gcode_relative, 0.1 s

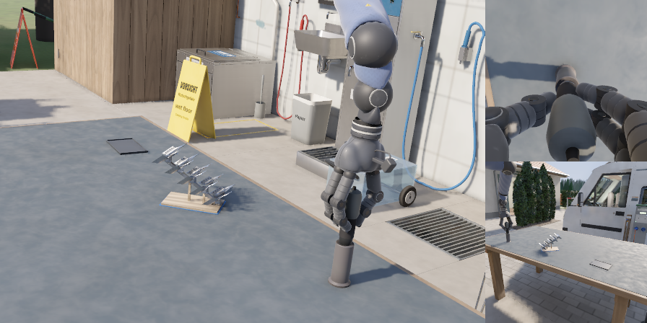R 765 -121 150, 4 0 -100, 100 -5 4, 19, tips 0 -22 176, 15 21 178, -15 19 178. Base. Camera 1628 721 657, -54 -78 -32, -84 54 8

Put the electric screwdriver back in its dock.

G91 G1 X0.0 Y0.0 Z0.0 A0.0 B0.0 C0.0 S5.2
M100 (thumb) 0.0 -11.0 4.0
M100 (index) 0.0 8.0 3.0
M100 (middle) 0.0 8.0 2.0
